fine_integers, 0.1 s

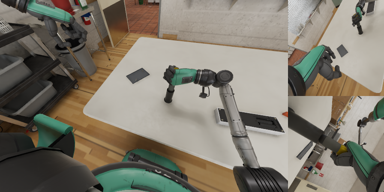R 521 69 172, 64 76 -15, -77 64 -2, 0, tips 35 63 103, 20 36 70, 5 36 69, -9 32 63, -22 33 59. L 406 410 315, 0 0 -100, -76 65 0, 16, tips 17 -25 106, 17 -68 108, 6 -43 74, -10 -41 66, -21 -40 59. Base. Head 20 46. Camera 143 28 493, 53 24 -81, 34 -94 -5
52145,6884,17228,-7628,15897,6246,0,3524,6302,10315,1966,3598,7020,526,3553,6876,-910,3240,6267,-2240,3254,5871,40560,41045,31538,13217,-28465,-4,1553,1699,-2521,10614,1703,-6822,10800,632,-4325,7429,-983,-4064,6592,-2091,-3956,5940,0,0,0,3475,8030

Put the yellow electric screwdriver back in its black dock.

52090,6870,17268,-7626,15903,6244,0,3424,6202,10615,2066,3798,7220,526,3753,6876,-908,3341,6169,-2240,3555,5671,40528,41044,31552,13217,-28468,-2,1555,1694,-2504,10614,1672,-6821,10790,630,-4327,7440,-987,-4063,6596,-2064,-3958,5950,-2,3,3,3472,8031
